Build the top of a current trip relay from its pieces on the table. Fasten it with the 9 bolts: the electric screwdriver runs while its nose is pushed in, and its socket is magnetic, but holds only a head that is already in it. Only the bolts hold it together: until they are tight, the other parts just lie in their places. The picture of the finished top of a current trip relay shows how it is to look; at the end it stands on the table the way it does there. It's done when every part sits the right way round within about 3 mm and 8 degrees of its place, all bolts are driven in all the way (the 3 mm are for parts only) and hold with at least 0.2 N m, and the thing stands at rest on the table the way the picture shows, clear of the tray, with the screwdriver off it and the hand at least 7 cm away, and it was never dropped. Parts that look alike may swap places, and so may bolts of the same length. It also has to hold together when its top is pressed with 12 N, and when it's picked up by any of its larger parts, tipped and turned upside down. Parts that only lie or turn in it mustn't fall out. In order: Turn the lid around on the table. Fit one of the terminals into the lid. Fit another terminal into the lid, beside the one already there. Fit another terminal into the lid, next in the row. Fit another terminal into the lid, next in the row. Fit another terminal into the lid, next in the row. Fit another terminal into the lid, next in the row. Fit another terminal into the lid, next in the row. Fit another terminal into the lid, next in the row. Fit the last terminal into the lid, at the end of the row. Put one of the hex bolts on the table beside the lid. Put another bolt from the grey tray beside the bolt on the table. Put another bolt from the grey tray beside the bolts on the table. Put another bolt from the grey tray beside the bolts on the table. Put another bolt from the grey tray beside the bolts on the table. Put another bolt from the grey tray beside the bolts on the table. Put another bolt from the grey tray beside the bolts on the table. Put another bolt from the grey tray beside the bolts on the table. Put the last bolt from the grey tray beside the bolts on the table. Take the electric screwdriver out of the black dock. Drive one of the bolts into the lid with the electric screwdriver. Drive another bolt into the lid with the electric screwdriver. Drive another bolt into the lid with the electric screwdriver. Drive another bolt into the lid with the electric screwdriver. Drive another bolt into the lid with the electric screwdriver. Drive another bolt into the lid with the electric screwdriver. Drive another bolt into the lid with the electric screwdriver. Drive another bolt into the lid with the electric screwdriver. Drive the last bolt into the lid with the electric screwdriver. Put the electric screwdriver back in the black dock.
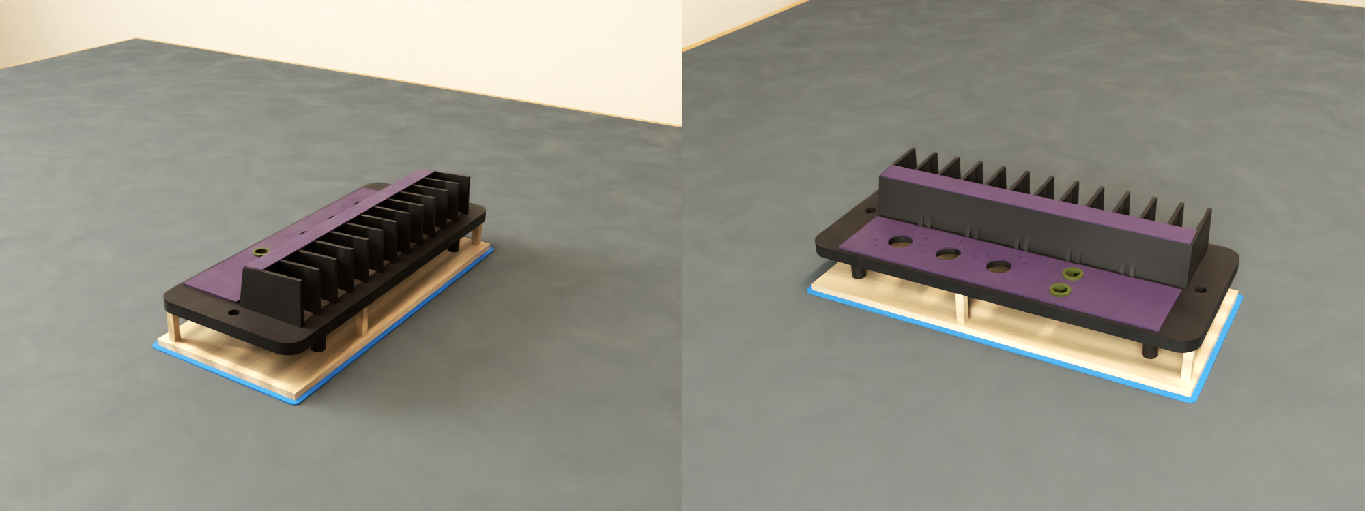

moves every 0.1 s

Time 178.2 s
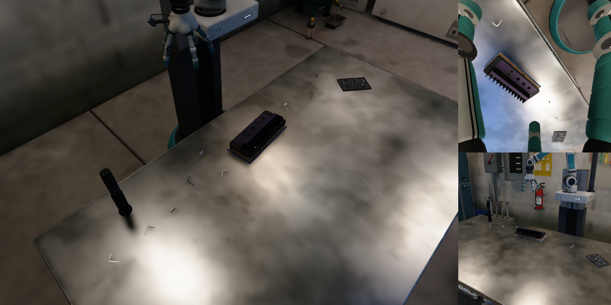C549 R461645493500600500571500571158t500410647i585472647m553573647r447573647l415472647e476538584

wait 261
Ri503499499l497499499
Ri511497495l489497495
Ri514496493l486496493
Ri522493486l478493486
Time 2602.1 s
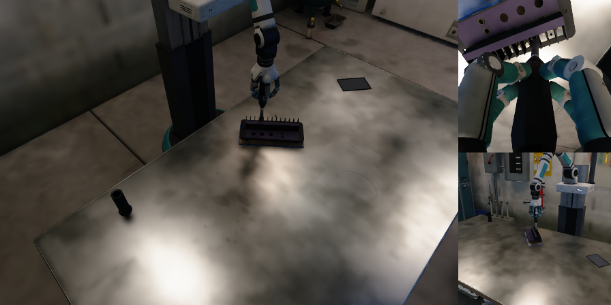C549 R532691490502600502480499598026t500480644i519496644m511518644r486518645l478494645e500546541

Rt497521487r525469469
Rt497521487
Rt497521487
Rt497521487
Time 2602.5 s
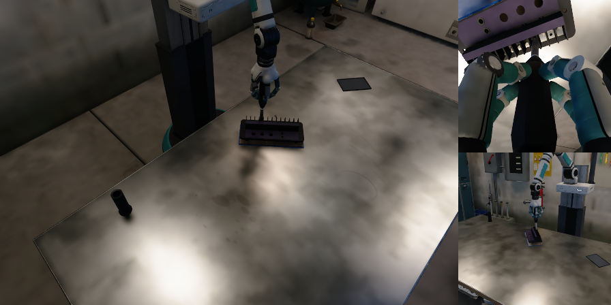C549 R532692490502600502480499598026t500480644i519496644m511518644r486518645l478494645e500546541

R498506503t497521487
Rt497521487
Rt497521487m471471466
Rt497521487
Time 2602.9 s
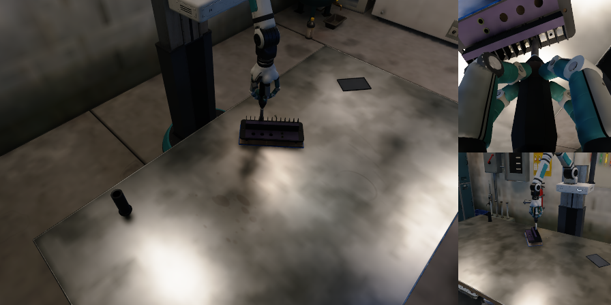C549 R533692490502600501480499598026t500480644i519496644m511518644r486518645l478494645e501547541

R498506502t497521487
Rt497521487
Rt497521487
Rt497521487
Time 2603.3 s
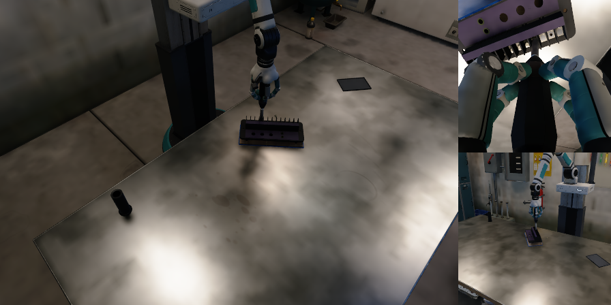C549 R533692490502600502480499598026t500480644i519496644m511518644r486518645l478494645e501547540

Rt497521487i472506481
R498506502t497521487
Rt497521487l535520469
Rt497521487
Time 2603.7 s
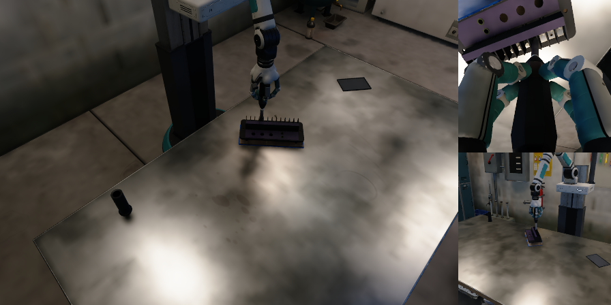C549 R533692490502600502480499598026t500480644i519496644m511518644r486518645l479494645e501547540

R498506503t497521487
Rt497521487l534520470
Rt497521487
Rt497521487
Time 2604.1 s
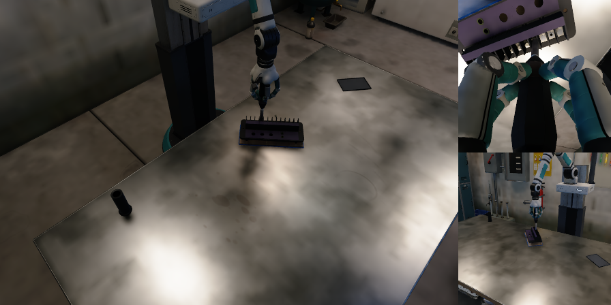C549 R533692490502600502480499598026t500480644i519496644m511518644r486518645l478494645e501547540

R498506502t497521487l535520469
Rt497521487
Rt497521487
Rt500526481i464512469m474469469r520466470l537506471
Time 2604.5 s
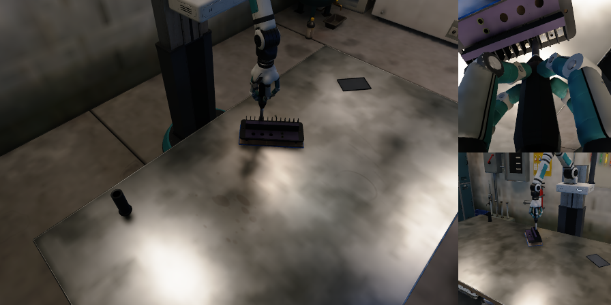C549 R533693490502600502480499598026t500481644i513487643m517512643r497523643l478506643e501547540

Ri464515469m470471469r515464471l536501473
R497504502i476526475m467480473r502460474l538480475
Ri475521476m469495484r490467485l537467477
Rt501525482i475521475m468497484r488467486l538463476
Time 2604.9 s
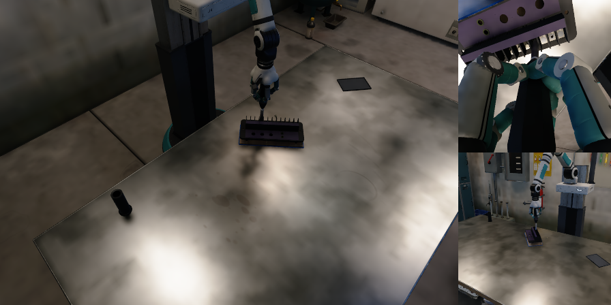C549 R532694490502600501479500598022t500481643i510486641m518500639r509518637l481516638e501547540

Rt501525482i475522474m466499484r486467486l538459475
Rt501526482i475522474m466499484r487466485l541459472
Rt502526481m465500484r486465484
R499504502t502526481i475522473m464501484r486464484l543460470
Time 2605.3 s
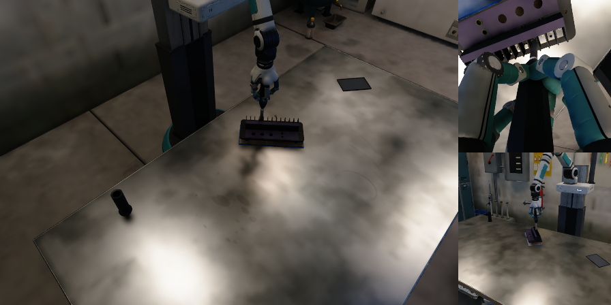C549 R532694490502600501480499598021t500482643i510487641m516502639r507519638l478515639e501547540

R499505502t502526481m464502484r485463483
R499505502t502526481r484462483
R499505502t503526481i476522474m463502484r485461482l543460471
Rt503526481
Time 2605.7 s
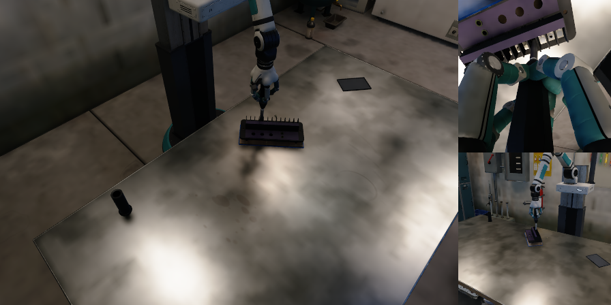C549 R532694490502600501480499598021t500482643i510487641m516502639r507519638l478515639e501548540

Rt503526481i475522473m463501483
Rt503526480
Rt503526480i475522472
Rt503526481l543460472
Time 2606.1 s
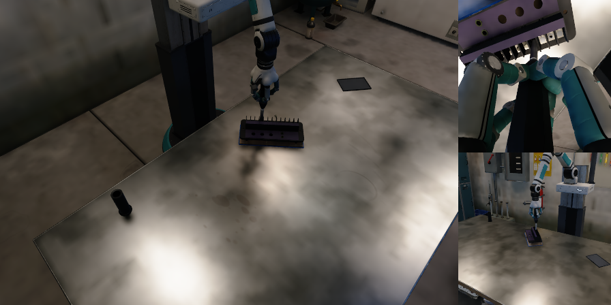C549 R532694490502600501480499598020t500482643i510487641m516502639r507519638l478515639e501548540

Rt503526480
Rt503526480i474522471
R499506503t504526480r484462483
Rt504526480i474523470
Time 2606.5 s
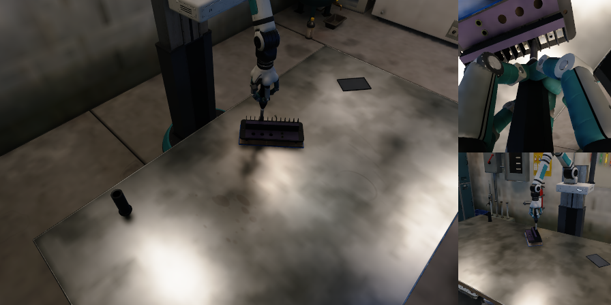C549 R532694490502600501480499598020t500482643i509487641m516502639r507519638l478515639e501548540

R499507503t504526480
Rt504526480l542459473
Rt504526480i473523469
Rt500524484i474518476m474485478r502469480l538482478
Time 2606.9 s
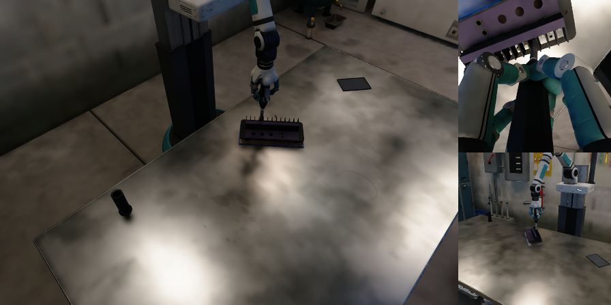C549 R532694490502600501480499598020t500482643i509487641m516502639r507519638l478515639e501548540

hold
Rm474485479
Ri474520475m473487479r499470482l536482479
Rt500525483r498471484l535482481
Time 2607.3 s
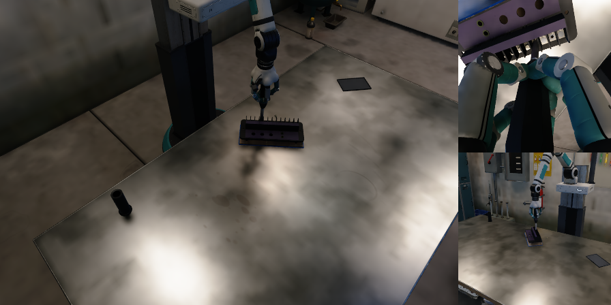C549 R533694490502600501480500598021t500481643i510486641m517500638r510518637l480516638e501548540

hold
Rr497471484l535481480
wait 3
Ri474521474l535480480
Rt500525482r496471485
hold
hold
Rm472488480l535479480
hold
hold
Rr495471485
R499506503t501526482i474521473
R500506502t501526482l536478480
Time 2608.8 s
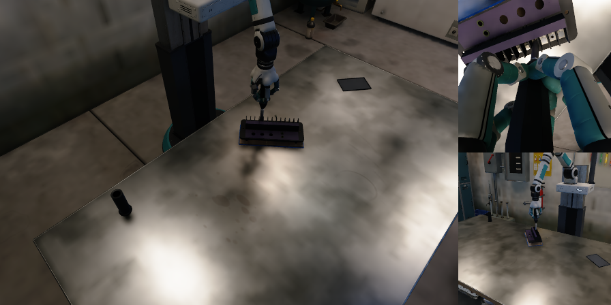C549 R533694490502600501480500598021t500481643i510486641m517500638r509518637l480516638e501548540

R500506503t501526482
R499506505t501526482r495471486
R498506506t501526482
R497506506t501526482i474522473l536477480
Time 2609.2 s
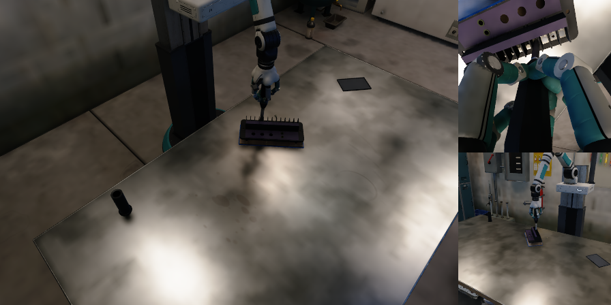C549 R533694490502600501480500598021t500481643i510486641m517500638r509518637l480516639e502548540

R497506506t501526482r494471486
R496506505t501526482
R496506504t501526481r494470485l536477479
R495506504t501526481
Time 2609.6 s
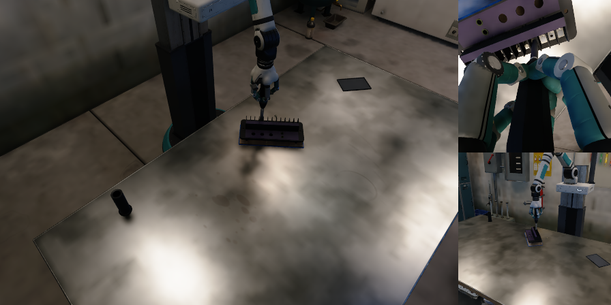C549 R533694491502600500480500598021t500481643i510486641m517500639r509518637l480516639e501548540

R496506503t501526481
R496505502t501526481l537476479
R496505502t501526481
R497506501t501526481i474522472
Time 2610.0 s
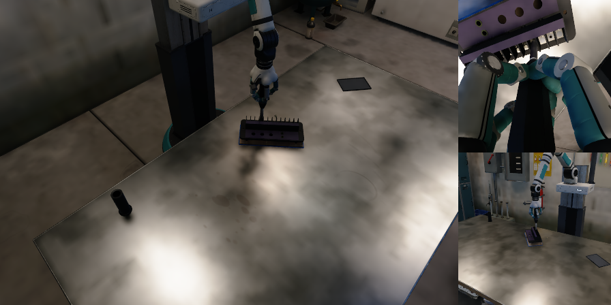C549 R532694490503600501480500598021t500481643i510486641m517500639r509518637l480516639e501548540

R498506501t501526481i473522472m472489479
R498505501t501526481r493470486l536475479
R499505501t501526481
R500506501t501526481
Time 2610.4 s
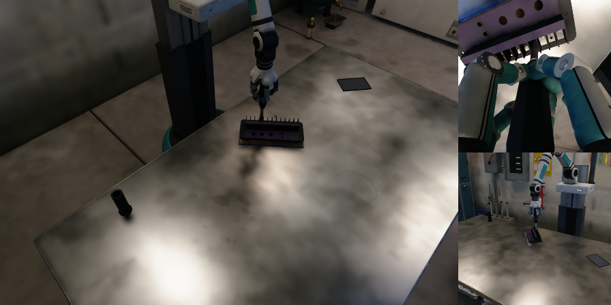C549 R532694489503600501480499598021t500481643i510486641m517500639r509518637l480516638e501548539

R500506502t501526481
R500506504t501526481l536474480
R499506505t501526481
R498506506t501526481r492470487
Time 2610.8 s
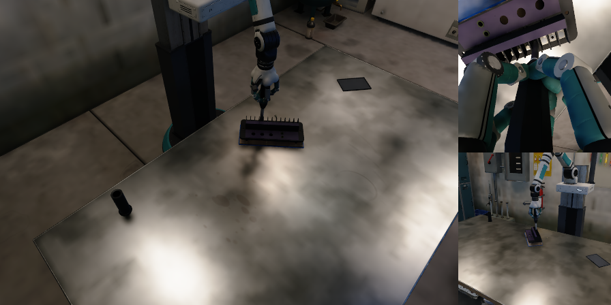C549 R533694490502600501480499598021t500481643i510486641m517500639r509518637l480516638e501548539

R497506505t502526481
Rt502526481
Rt502526481
Rt502526480i473523471l537473479
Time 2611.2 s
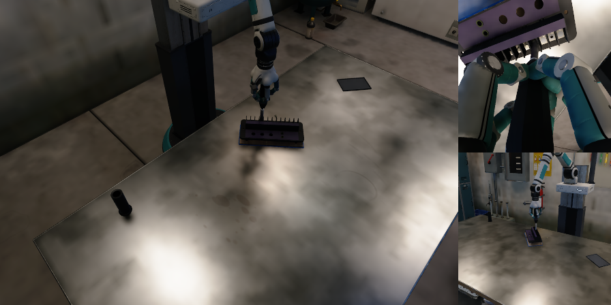C549 R532694490502600501480500598021t500481643i510486641m517500639r509518637l480516638e501548540

Rt502526480
Rt502526480
Rt502526481m471489480
Rt502526481l537472479
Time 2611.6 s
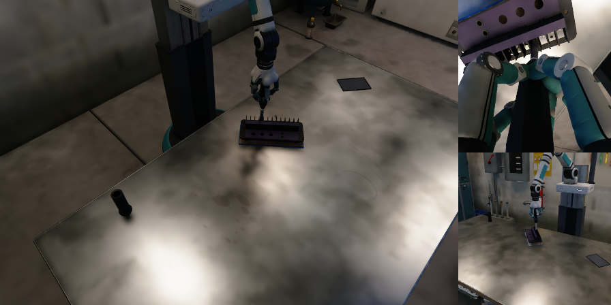C549 R532694490502600501480500598021t500481643i510486641m517500639r509518637l480516638e501548540

R499506503t502526481
R501506502t502526481r491469487
R502506501t502526481
R501506503t502527481l537471479
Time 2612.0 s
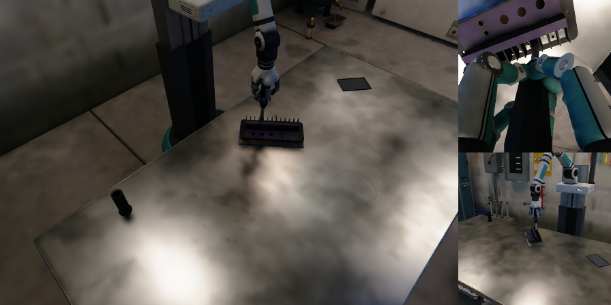C549 R533694490502600501480499598021t500481643i510486641m517500639r509518637l480516638e502548539

R500506505t502527481
R498506507t502527481
R497506507t502527481
R496505506t502527480m471490480l538471478
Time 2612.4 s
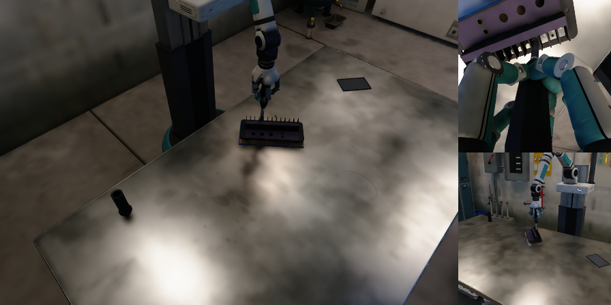C549 R533694491502600501480500598021t500481643i510486641m517500639r509518638l479516639e502548540

R496506505t502527480
R495506504t502527480r491469486
R494506504t502527481l538470478
R495506502t502527481
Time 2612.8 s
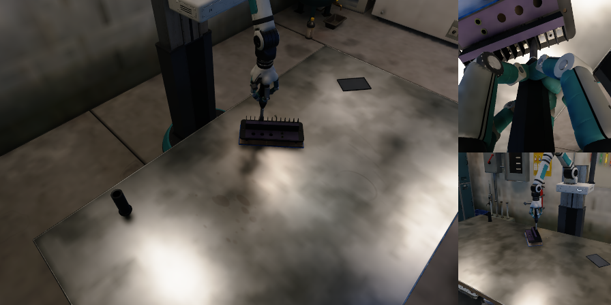C549 R532694491502600501480500598021t500482643i509486641m517500639r508518638l479516639e501547540

R495506501t502526481
R496506500t502526480i473523470
R497505500t502526480
R498506500t502526480
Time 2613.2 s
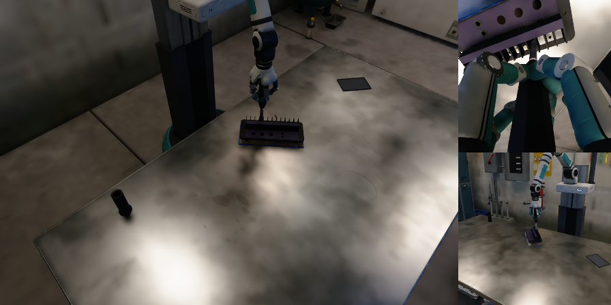C549 R531694490502600501480500598020t500482643i509487641m517501639r509518638l479516639e501548539

R499506500t502526481l538469479
R500506500t502526481r490469487
R501506500t502526481
R502506501t502526481l538468479
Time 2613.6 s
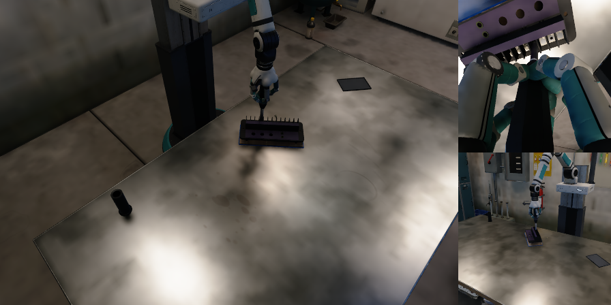C549 R532694489502600502480499598020t500482643i509487641m517501639r509518638l480516638e501548539

R501506503t502526481m471490480
R499506506t502526481i473523470
R497506507t502526480
Rt502526480r489469487
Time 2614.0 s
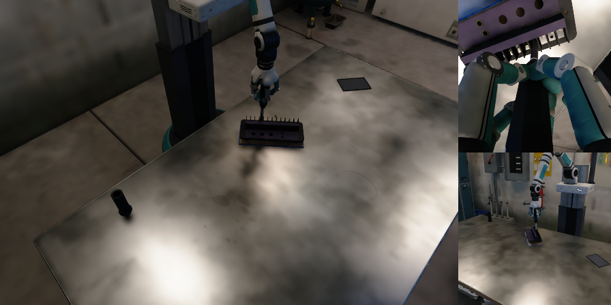C549 R532694490502600501480499598020t500482643i509487641m517500639r509518638l479516639e501548539

Rt502526480
Rt502526480l538467478
Rt502526480
Rt502526480
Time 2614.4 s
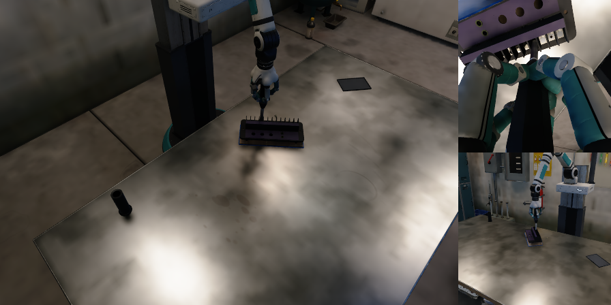C549 R532694490502600501480499598020t500482643i509487641m517500639r509518638l479516639e501548540

Rt502526480
Rt502526481r489469488l539467478
Rt502526481
Rt502526481m470490480
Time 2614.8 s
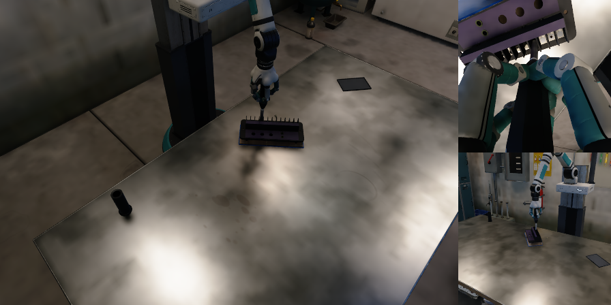C549 R532694490502600501480499598020t500482643i509487641m517501639r509518638l479516639e501548540

Rt502526480
R498504503t502526480l539466478
R498502503t503526480r488469487
R499499502t503526481i473523469
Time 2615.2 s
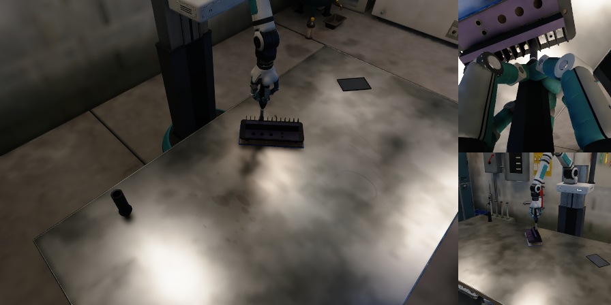C549 R532694490502600501480499598020t500482643i509487641m516501639r508518638l479516639e501548540

R499496503t503526481
R499494504t503526480
R500491512497500500500t503526481
R501487522490500501500t503526481r490468486l541467476
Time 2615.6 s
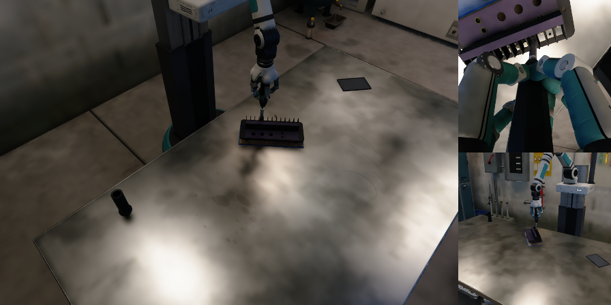C549 R532692492502600500480500598020t500482643i509487641m516501639r506519639l477515640e501546542

R501486527486500502500t502526481l542467475
R501491525488500501500t502526481l542468475
R501494520490500501500t502526481r492468485
R501496518491500501500t502526481
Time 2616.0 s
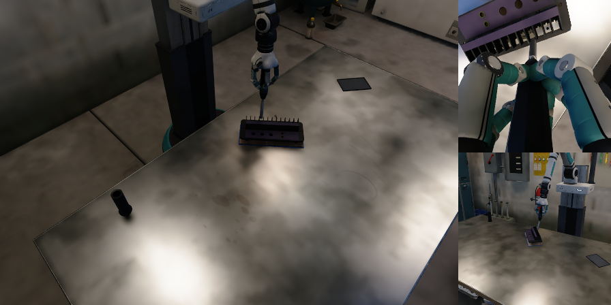C549 R533689501500599484480516597019t500482643i509488640m515502639r506519639l477515640e502538552

R501496518492500501500t502526481
R501496518492500500500t502526481l542468474
R501496518492500500500t502526481
R502497518493500501500t502526481
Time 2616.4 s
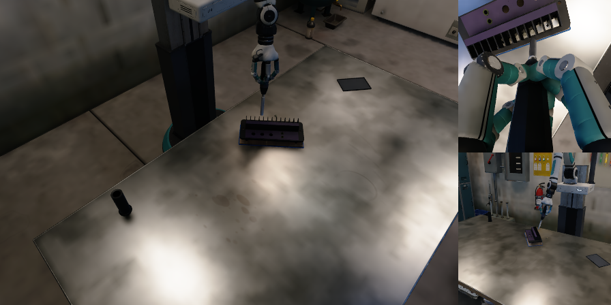C549 R534687509500595470479529593019t500482643i509488640m515502640r506519639l477515640e504535559

R502498516493501501500t502526481
R501500514493501500500t502526481i473521470
R500500508495500500500t502526481m472489479
R499500501t502526481
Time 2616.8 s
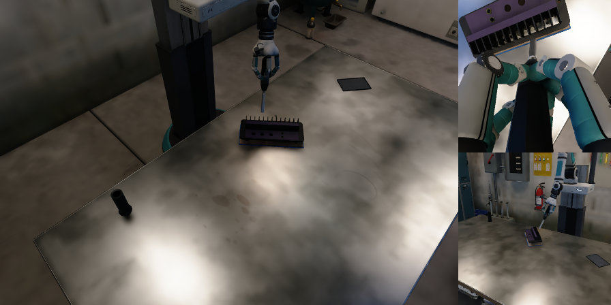C549 R535687514499592462480537591019t500482643i509488640m515502639r506519639l477515640e507535563

Rt502526481
Rt502526481
Rt502526481
Rt502526481r493468485
Rt502526481
Rt502526481
Rt502526481
Rt502526481
Rt502526482l542469474
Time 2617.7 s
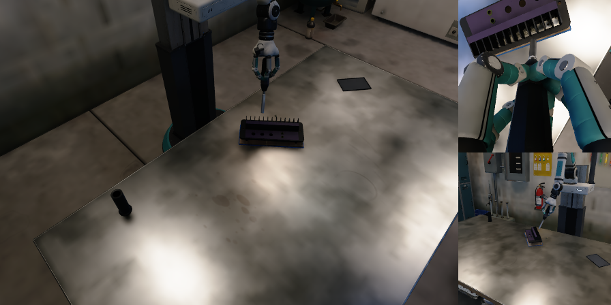C549 R535687513498592461479538590019t500482643i509488640m515502639r506518639l477515640e507535563

Rt502525482i473520471r493469485
Rt502525481
Rt502526481
Rt502526481
Rt502526481
Rt502525481
Rt502525481
Rt502525481
Rt502525481
Rt502525481r494469485
Rt502525481
Rt502525481l543469473
Rt502525482i473519472
Rt502525482
Rt502525482
Rt502525482
Rt502525482
Rt502525482
Rt502525482
Rt502525482m473489480
Rt502525482
Rt502525482
Rt502525482
Rt502525482
Rt501525482
Rt501525482
Rt501525482i473518473r495470485
Rt501525482l543470473
Rt501525482
Rt501525482
Rt501525482
Rt501525482
Rt501525482
Rt501525482l543470472
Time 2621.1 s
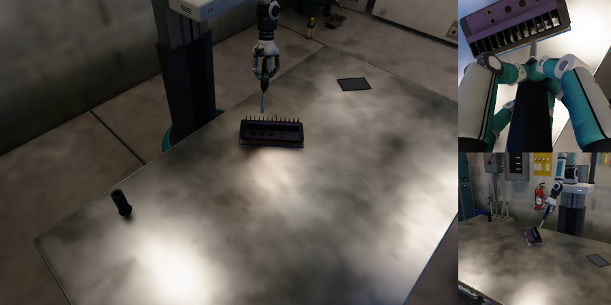C549 R535687513498592461479538590019t500482643i509487641m515501639r507518639l477515640e507535563

Rt501525482
Rt501525482
Rt501525482
Rt501525482
Rt501525482
Rt501525482
Rt501525482i473517473
Rt501525482
Rt501525482
Rt501525482
Rt501525482
Rt501525482
Rt501525483
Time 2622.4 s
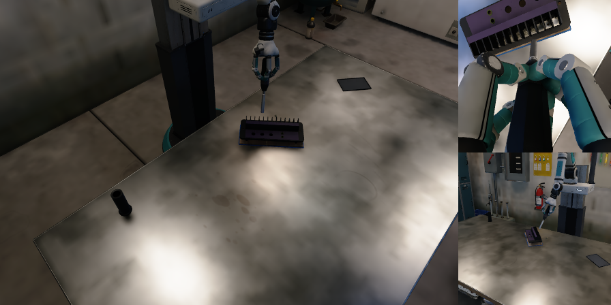C549 R535687513498592461479538590019t500482643i509487641m515501639r507518639l478515639e507535563

Rt501525483
Rt501525482i473517474
Rt501525482r495471486
Rt501525482
Rt501525482
Rt501525482
Rt501525482
Rt501525482
Rt501525482m474489480
Rt501525482
Rt501525482
Rt501525482
Rt501525482
Rt501525482
Rt501525482
Rt501525482
Rt501525482l543469473
Rt501525482r495472486
hold
Rt501525482
